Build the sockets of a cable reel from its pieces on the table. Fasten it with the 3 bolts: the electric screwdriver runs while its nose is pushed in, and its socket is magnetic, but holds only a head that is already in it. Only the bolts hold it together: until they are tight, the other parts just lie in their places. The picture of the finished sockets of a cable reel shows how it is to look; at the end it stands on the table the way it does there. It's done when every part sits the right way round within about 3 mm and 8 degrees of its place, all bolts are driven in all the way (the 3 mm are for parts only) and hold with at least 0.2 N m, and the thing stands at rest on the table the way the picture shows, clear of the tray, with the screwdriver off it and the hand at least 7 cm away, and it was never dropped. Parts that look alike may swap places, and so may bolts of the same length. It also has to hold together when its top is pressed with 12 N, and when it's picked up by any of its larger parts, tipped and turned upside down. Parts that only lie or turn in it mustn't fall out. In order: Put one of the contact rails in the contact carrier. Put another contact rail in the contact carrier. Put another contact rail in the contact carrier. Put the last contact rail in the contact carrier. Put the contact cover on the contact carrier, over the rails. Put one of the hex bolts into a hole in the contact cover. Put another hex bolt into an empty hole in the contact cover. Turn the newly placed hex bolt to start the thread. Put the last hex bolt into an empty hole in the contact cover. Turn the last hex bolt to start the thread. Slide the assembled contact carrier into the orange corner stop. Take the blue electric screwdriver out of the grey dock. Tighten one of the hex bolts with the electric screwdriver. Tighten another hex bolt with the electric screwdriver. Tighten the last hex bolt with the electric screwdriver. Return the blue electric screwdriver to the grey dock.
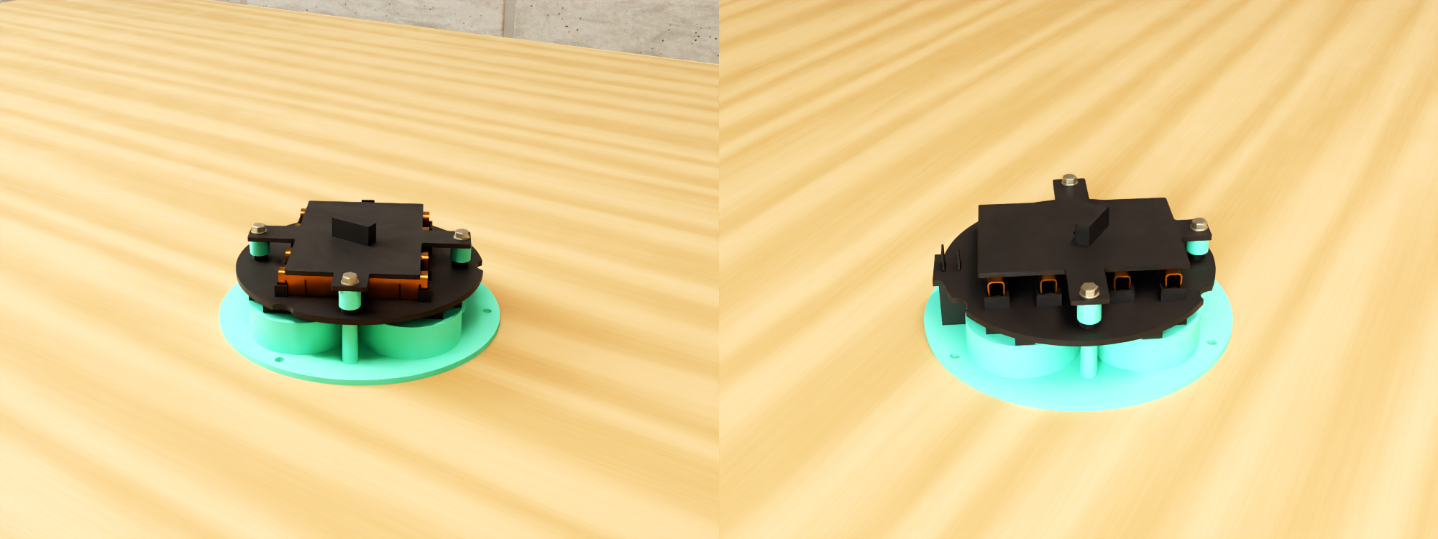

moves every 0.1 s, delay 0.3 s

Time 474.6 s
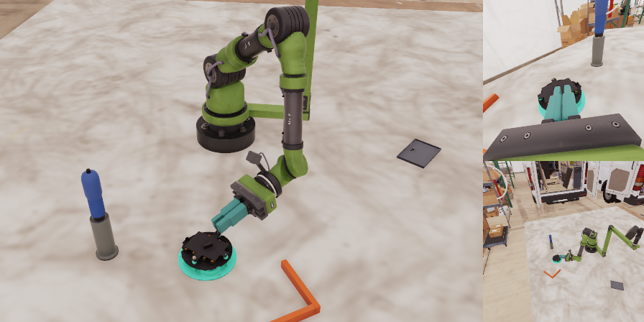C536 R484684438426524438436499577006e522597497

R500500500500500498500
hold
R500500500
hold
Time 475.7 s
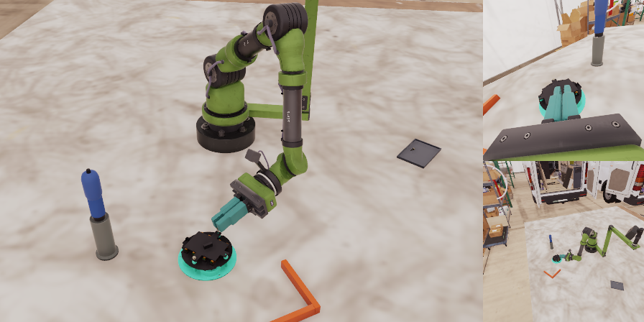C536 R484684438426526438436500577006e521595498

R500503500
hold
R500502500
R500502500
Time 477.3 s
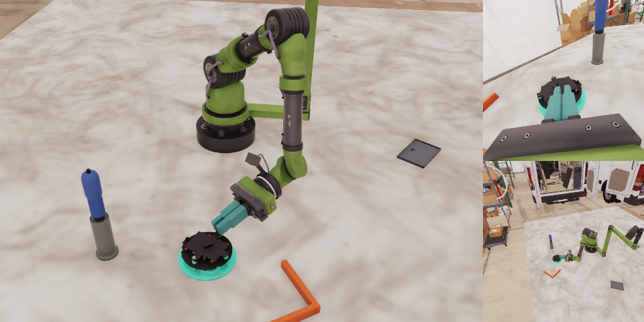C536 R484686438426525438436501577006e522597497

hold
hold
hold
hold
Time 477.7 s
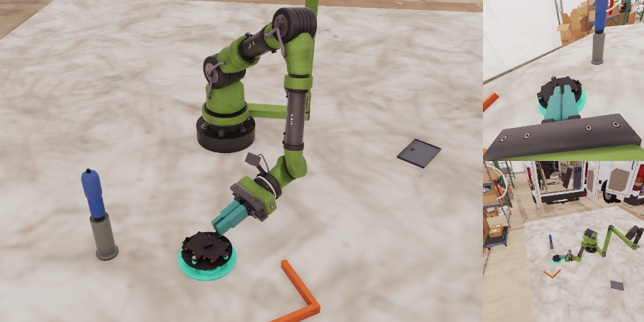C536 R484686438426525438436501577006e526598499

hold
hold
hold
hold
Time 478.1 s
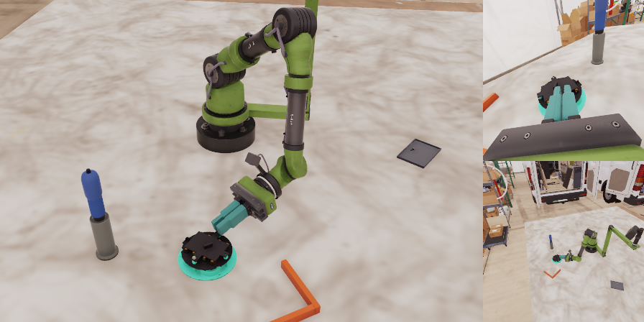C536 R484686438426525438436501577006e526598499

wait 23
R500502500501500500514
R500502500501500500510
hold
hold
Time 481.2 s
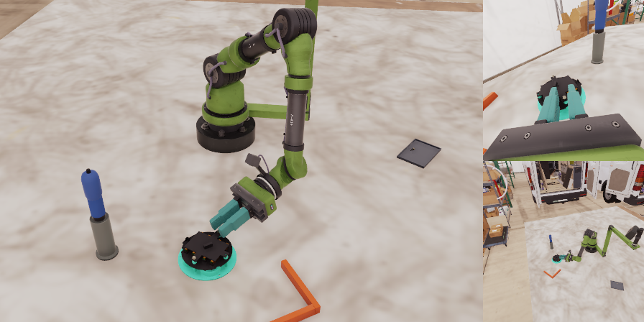C536 R484686437426526438436500577017e526598499

R500497500
R500491500
R500487500502499497504
R500486500506497493500
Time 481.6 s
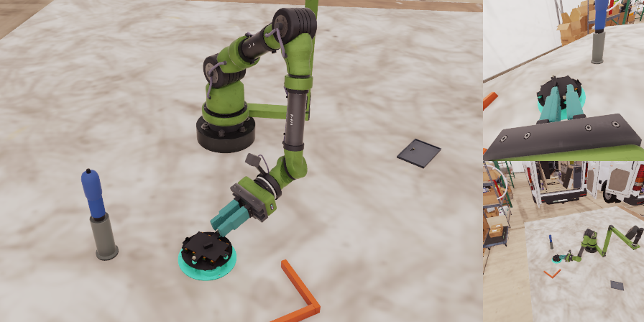C536 R484686438426526438436500577016e526598499

R500489501511495488500
R500494501515494483500
R500499501519494480500
R500501501521493480500
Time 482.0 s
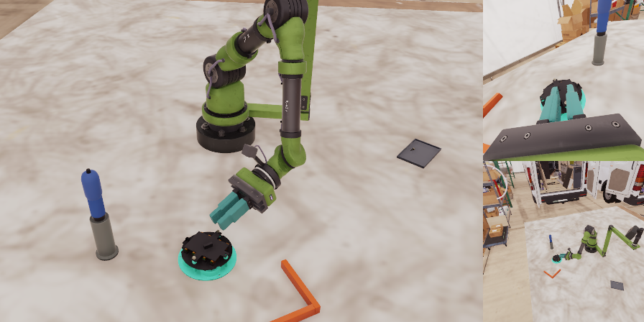C536 R484681438430535438433500575016e521591503

R501500501521493480500
R501500500521493481500
R501500500520493482500e463493504
R501500500520493484500e459499497
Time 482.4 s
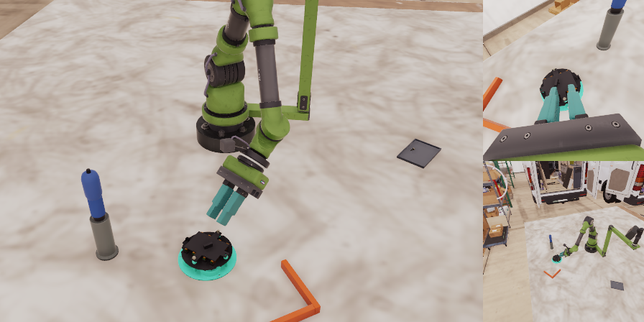C536 R484680438450568447427500568020e504578511

R501500500520493485500
R501501501521493485500
R501501501522492484500
R501505501520493486500
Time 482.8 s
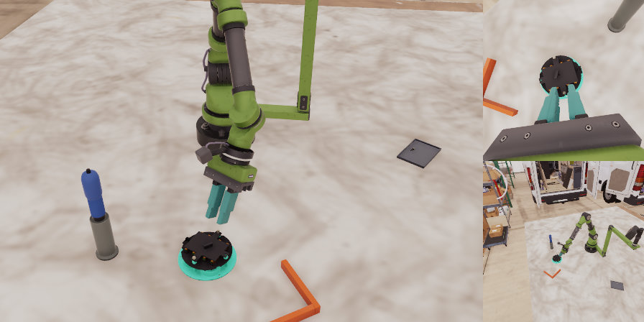C536 R485680438471589464421500562020e488575513

R501512501516494490500
R501515501510496494500
R500514500
R499509500
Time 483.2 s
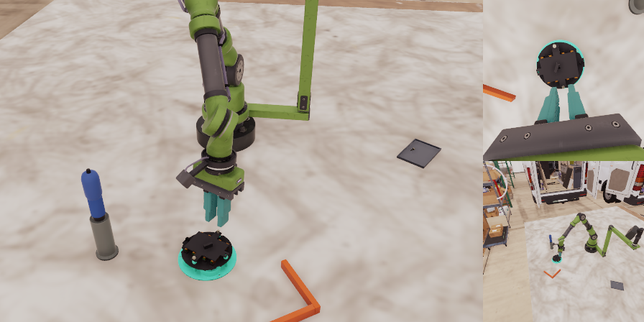C536 R485681438494599491416500554020e476579506

hold
hold
hold
hold
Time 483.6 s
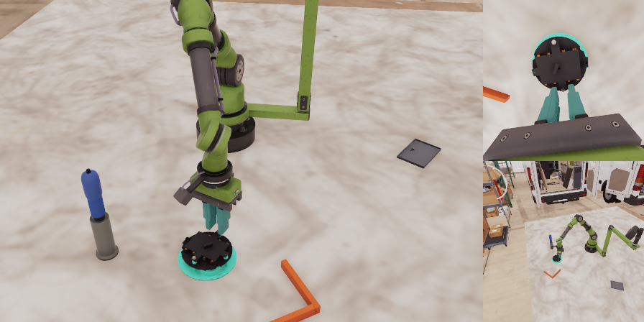C536 R485686438500600499414500551020e473584501

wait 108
R500501500500500500496
R501503501
R502505501
R501505501500500500506
R500504501
R500503500
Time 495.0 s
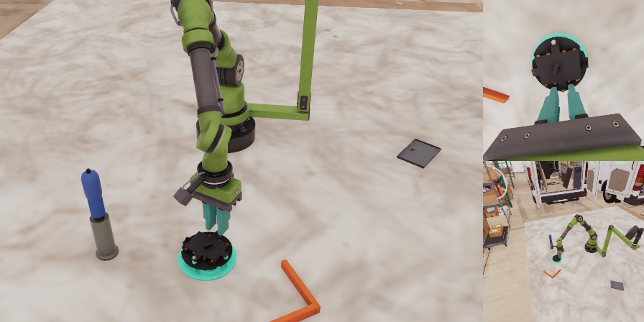C536 R485687438500600499414500551020e473584501

R500502500500500500484
hold
R500500500
hold
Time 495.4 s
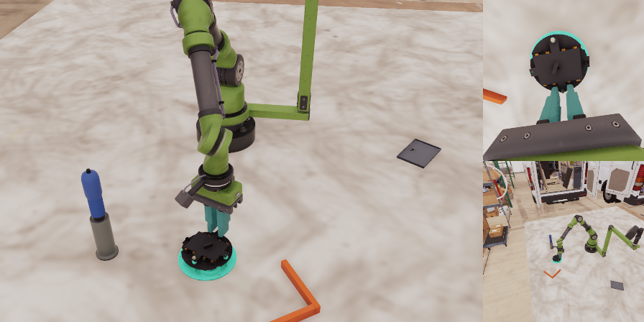C536 R485689439500600499414500551016e473584500

hold
R500500500
hold
hold
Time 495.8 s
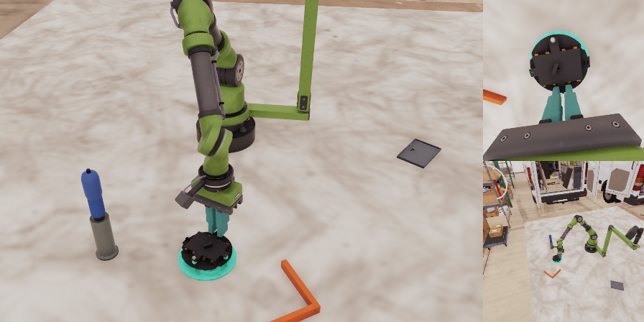C536 R485689439500600499414500551006e473584500

hold
hold
hold
Re495501500
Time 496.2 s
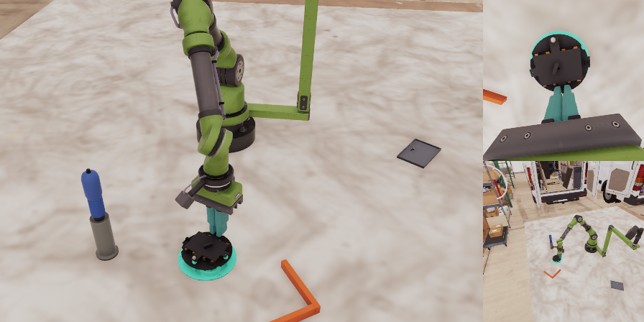C536 R485689439500600499414500551006e473584500

hold
R500501499
R500502499500504500500
R500502499500519500500
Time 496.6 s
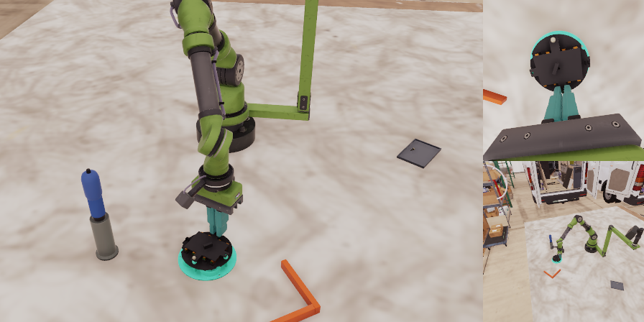C536 R485689439500600499414500550006e472585500

R500502499500535500500
R500502499499544500500
R500502499499546500500
R500502499500547500500
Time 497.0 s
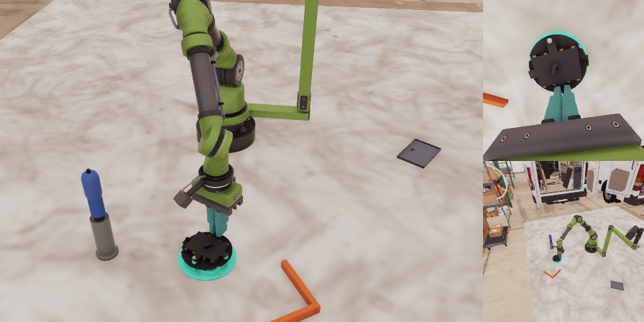C536 R485689439500600500420500560006e473585500

R499502499500548500500
R499502499500548501500
R499502500500547501500
R499502500500547500500
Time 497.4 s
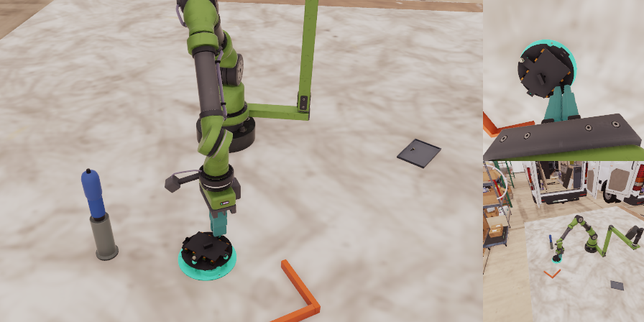C536 R486689439500600500473500596006e477584500

R499502500500548500500
R499502500500548500500
R499502500500548501500
R499502501500548501500
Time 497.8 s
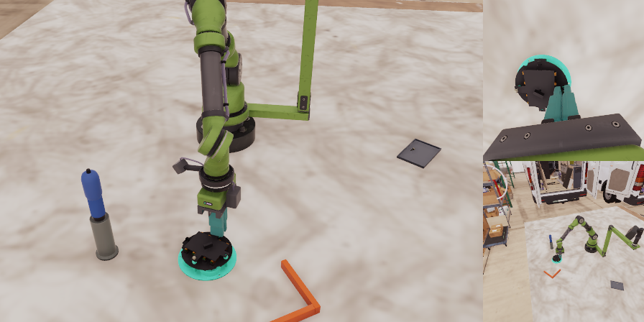C536 R486689438500600500533500594006e481583500

R500502501500548500500
R500502501500547500500
R500502501501547500500
R500502501501548500500
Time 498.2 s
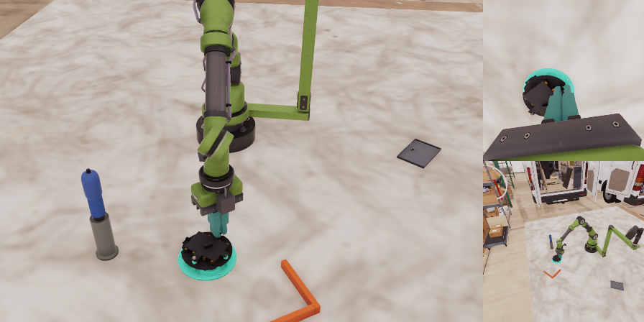C536 R485689438499600500586501552006e486583500

R500502501500548500500
R500502501500548500500
R501502501500547500500
R501502501500547500500
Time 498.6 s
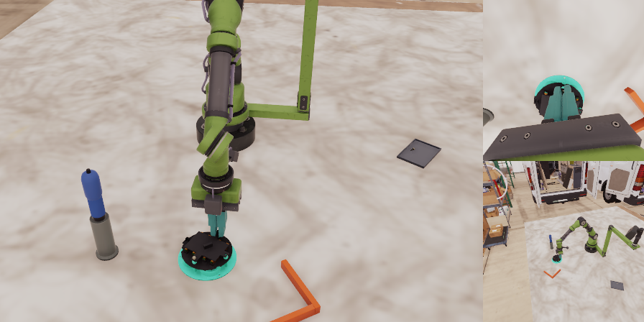C536 R485689438500600500597500477006e491584499

R501502501500548499500
R501502501500548499500
R501502501500548500500
R501502501501547500500
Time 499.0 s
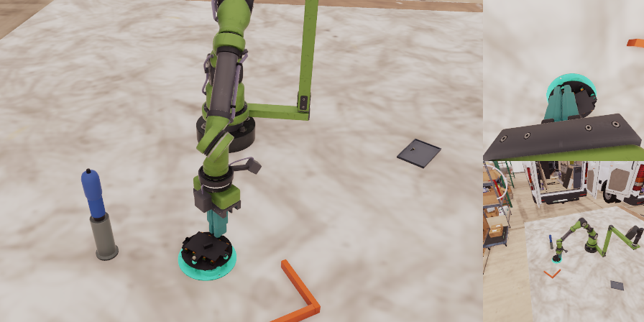C536 R485689438499600500560500420006e496584499

R501502501500547499500
R501502500500548499500
R501502500500548500500
R501502500500548500500
